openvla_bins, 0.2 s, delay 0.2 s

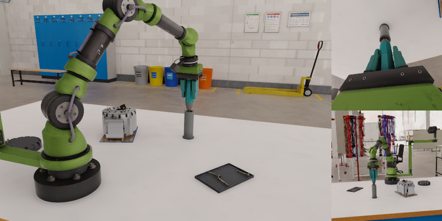R 95 -64 1010, 6 90 42, -87 -16 47, 36. Camera 383, 1 -97 -26

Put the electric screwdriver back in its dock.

128 133 129 128 128 128 71
